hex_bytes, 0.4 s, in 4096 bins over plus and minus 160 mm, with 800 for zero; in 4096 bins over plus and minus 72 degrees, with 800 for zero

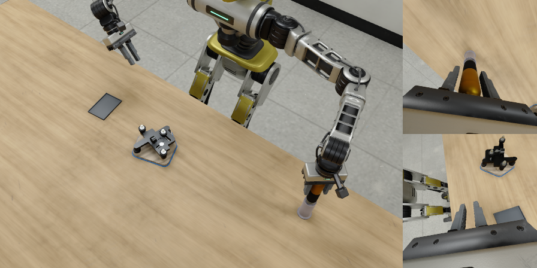R -222 1053 1118, 49 78 -38, -61 -1 -79, 18. L 368 1074 595, 1 100 0, -100 1 -5, 47. Base. Camera 1228, 2 80 60, 100 -2 0

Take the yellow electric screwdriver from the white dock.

800800800800800800D6780080280C800800800C94800800800
